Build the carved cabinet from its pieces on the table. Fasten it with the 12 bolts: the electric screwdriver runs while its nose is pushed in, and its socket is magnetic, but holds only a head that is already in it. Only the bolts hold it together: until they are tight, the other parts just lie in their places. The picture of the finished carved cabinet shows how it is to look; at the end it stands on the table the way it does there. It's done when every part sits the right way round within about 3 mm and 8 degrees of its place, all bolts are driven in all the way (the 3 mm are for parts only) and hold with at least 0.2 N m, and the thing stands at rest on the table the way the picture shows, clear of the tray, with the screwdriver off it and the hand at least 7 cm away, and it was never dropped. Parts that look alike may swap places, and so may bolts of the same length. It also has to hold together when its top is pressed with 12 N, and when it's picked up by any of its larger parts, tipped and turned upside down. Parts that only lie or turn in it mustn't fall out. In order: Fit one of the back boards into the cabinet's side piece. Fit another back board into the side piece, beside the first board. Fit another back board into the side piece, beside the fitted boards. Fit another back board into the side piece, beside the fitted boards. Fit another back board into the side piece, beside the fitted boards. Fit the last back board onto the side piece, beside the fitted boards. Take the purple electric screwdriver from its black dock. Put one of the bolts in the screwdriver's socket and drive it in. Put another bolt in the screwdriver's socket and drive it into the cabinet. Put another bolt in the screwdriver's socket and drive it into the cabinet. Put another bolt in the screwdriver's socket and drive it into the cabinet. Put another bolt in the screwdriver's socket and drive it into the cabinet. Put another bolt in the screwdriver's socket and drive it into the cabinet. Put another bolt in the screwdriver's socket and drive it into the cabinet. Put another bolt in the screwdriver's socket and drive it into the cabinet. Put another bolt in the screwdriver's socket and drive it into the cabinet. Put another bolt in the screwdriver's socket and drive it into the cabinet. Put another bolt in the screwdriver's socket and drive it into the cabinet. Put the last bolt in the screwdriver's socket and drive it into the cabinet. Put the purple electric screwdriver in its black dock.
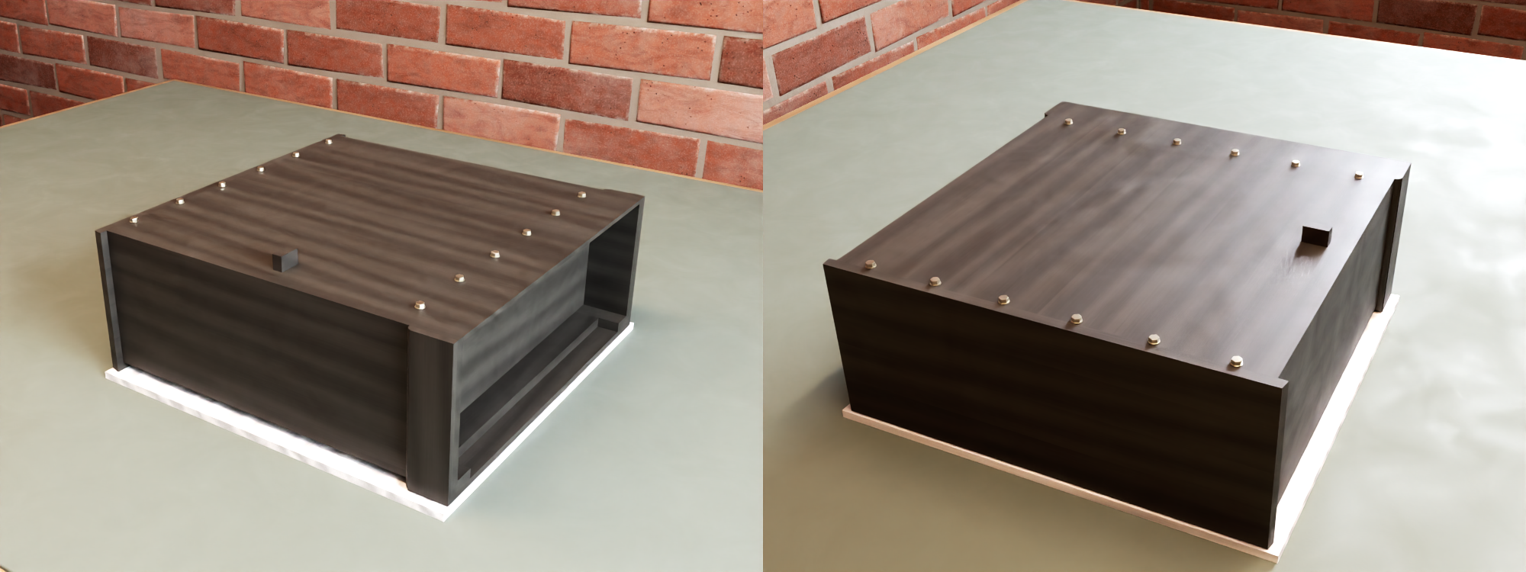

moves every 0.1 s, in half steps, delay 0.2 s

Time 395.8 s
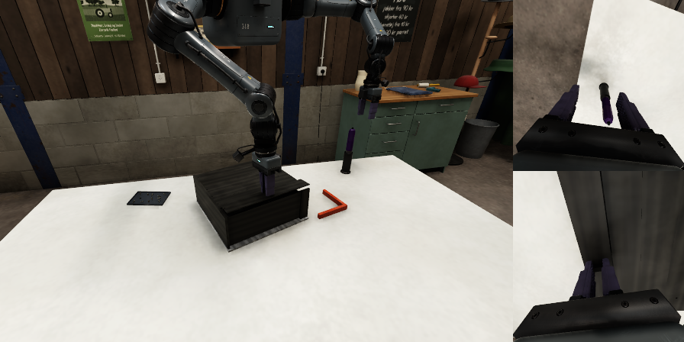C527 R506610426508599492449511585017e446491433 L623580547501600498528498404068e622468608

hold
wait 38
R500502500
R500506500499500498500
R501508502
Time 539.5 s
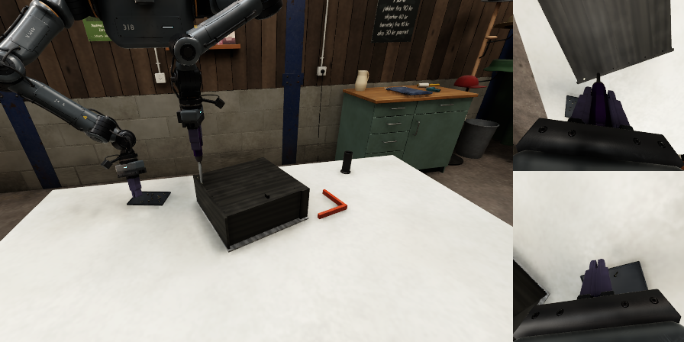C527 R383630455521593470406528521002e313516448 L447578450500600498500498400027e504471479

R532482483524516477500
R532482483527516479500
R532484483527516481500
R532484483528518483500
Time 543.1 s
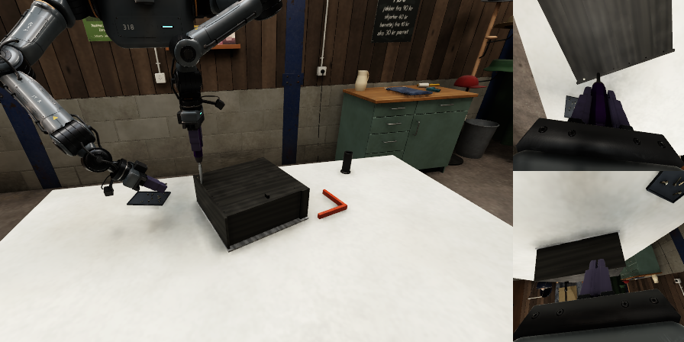C527 R419611436568565534454501589002e323513443 L447579450500600498501498400027e504472478

hold
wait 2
L501504502
L500502500
L500498500
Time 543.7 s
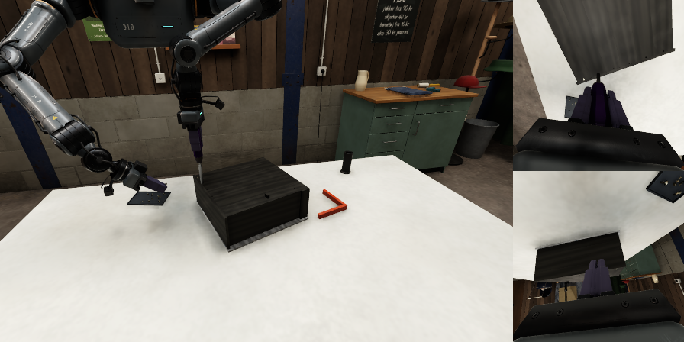C527 R419611436568565534454501589002e323513443 L447579450500600498500498400027e504472478

L500494500
L500490500
L500484500
L502478499
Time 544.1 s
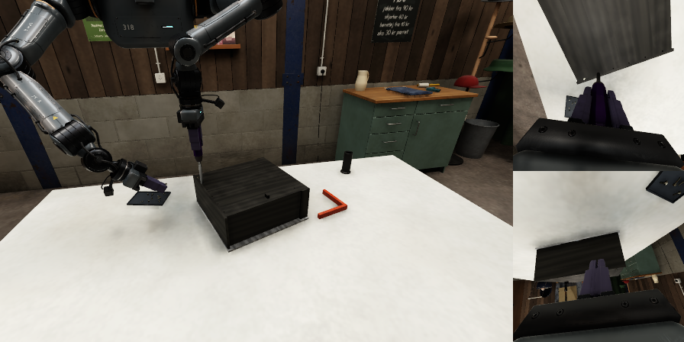C527 R419611436568565534454501589002e323513443 L447578450500600498500498400027e504471479

L502478499
L499478498e502480499
Re501502502 L497478499
L498480501
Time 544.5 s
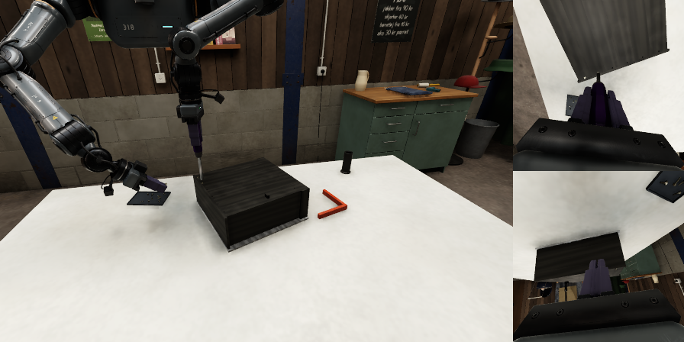C527 R419611436568565534454501589002e323513443 L448573450500600498500498400027e505469479

L502484499
L503490501
L500492500
L499496498
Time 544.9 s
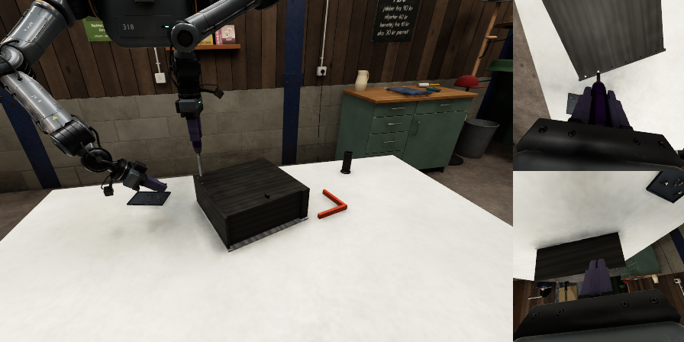C527 R419611436568565534454501589002e323513443 L448570450500600498500498400027e505465479

hold
L500498500
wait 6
L498496501
L493486498500498500500
L482476491500496500500
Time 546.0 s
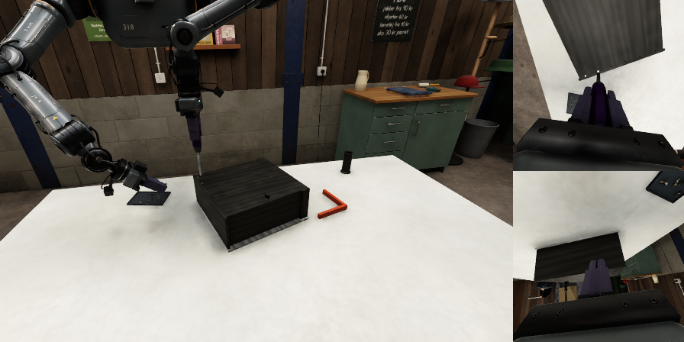C527 R419611436568565534454501589002e323513443 L448569450500600498500498400027e505465479

L458482482500494500500
L436492472500490500500
L422498466500486500500
L417500464500484500500
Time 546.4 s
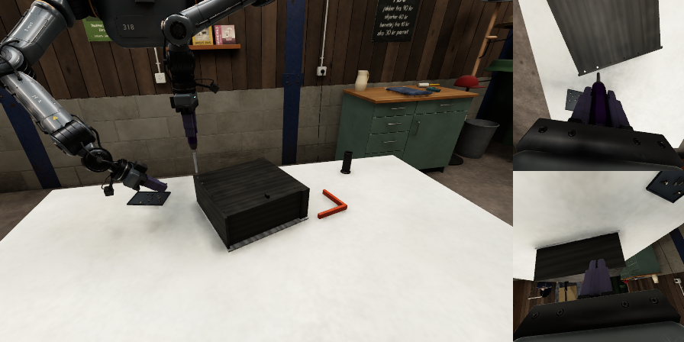C527 R419611436568565534454501589002e323513443 L443566448500600498503498400027e502464477

L422498466498486501500
L436500472498490501500
L458504482
L475506489
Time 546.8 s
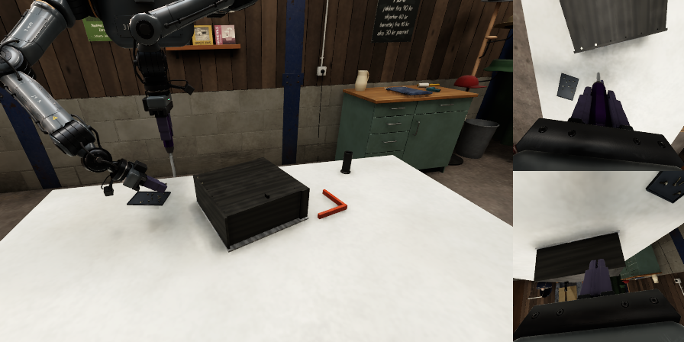C527 R419611436568565534454501589002e323513443 L425566440501600498514498401027e486467469

L488504495
L497502499
hold
hold
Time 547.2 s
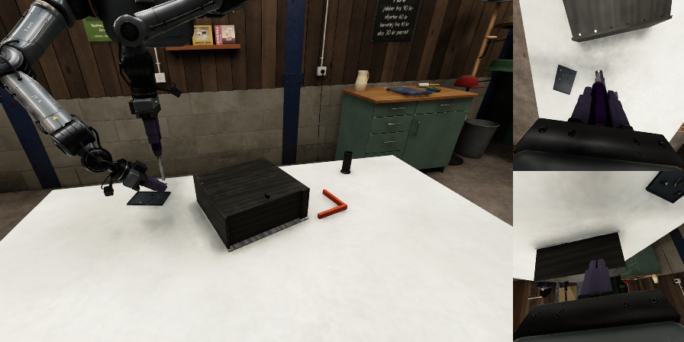C527 R419611436568565534454501589002e323513443 L419567437500600497516497401027e479469466

hold
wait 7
L500498500500504500500
L502502499500520500500
L504508499500536500500e495488497
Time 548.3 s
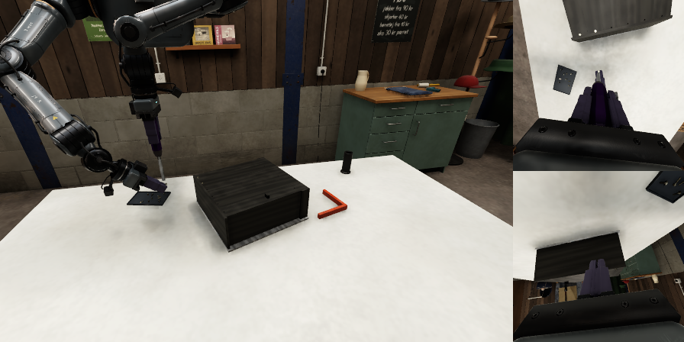C527 R419611436568565534454501589002e323513443 L419567437500600497516497401027e479469466

L504508499500542500500
L504506499500542500500
L504504501500538500500
L502504499500532500500
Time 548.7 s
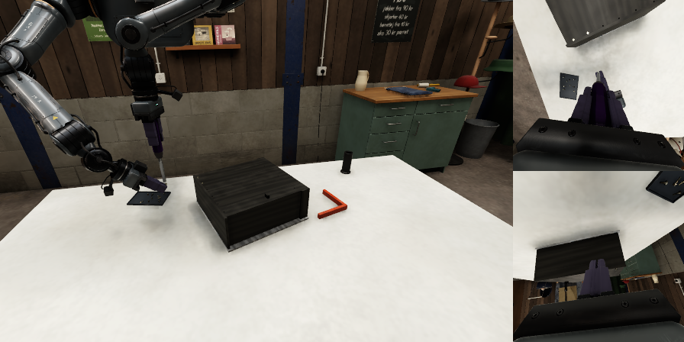C527 R419611436568565534454501589002e323513443 L419569437500600497492497400027e479467466

L502504499500518500500
L500502500
L500502500
L500502500500500500500
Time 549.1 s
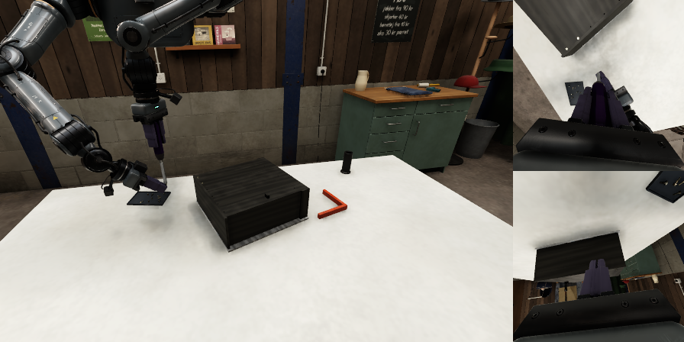C527 R419611436568565534454501589002e323513443 L420570437499600498469497405027e478466466

hold
L502500499
hold
L500500500
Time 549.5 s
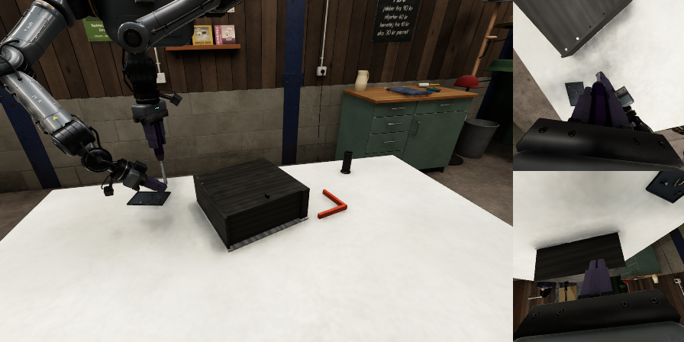C527 R419611436568565534454501589002e323513443 L420571437499600498469498405027e478466466

hold
hold
hold
hold
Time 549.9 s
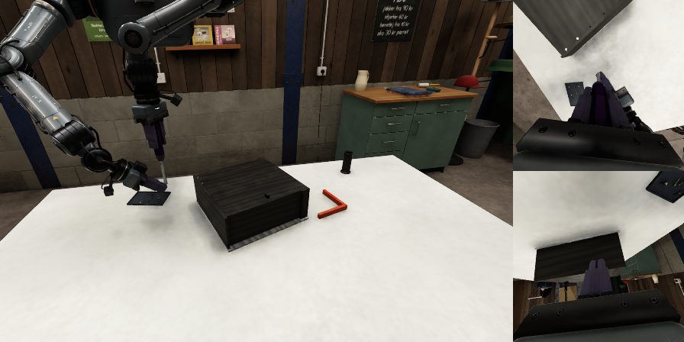C527 R419611436568565534454501589002e323513443 L420571437499600498469497405027e478467466

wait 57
R500500500500500500515
R500500500500500500509
hold
hold
hold
hold
hold
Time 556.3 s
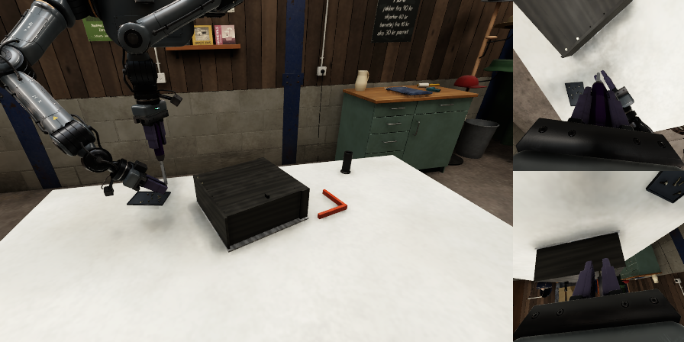C527 R419611436568565534454501589017e323513443 L420571437499600498469497405027e478467466

hold
L500494500
L500482500
L504476499
L508480499
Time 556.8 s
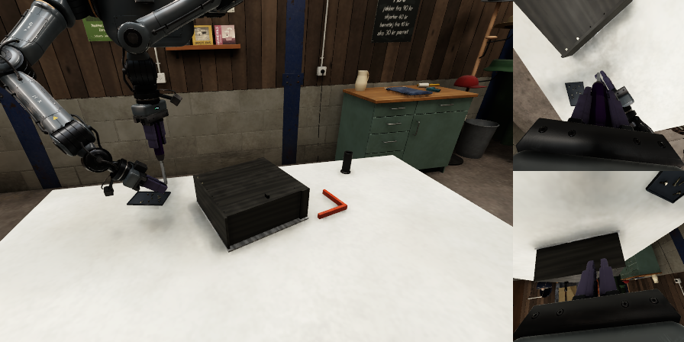C527 R419611436568565534454501589011e323513443 L420570437499600498469497405027e478466466

R496502506501500502500 L515486501
R485508519504502505500 L528490501
R474516531511506513500 L539494502
R469520540519514527500 L549498503
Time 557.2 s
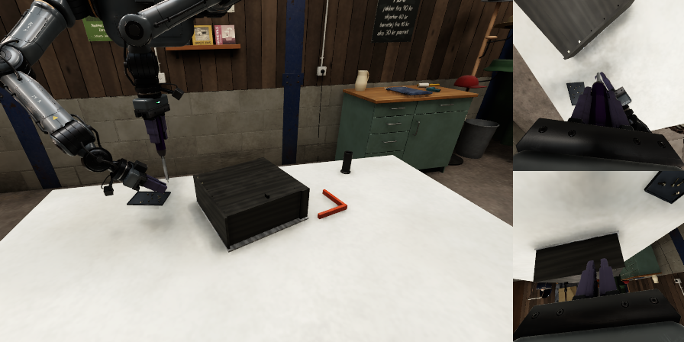C527 R418611437567566535454500589011e323513443 L422566438499600497469497405027e481464467

R465520543525518538500 L558498502e541486516
R465520543527522544500e510502497 L564498502
R465522541526524548509 L566500502e547490523
R460524546525526551500e512514498 L565502506
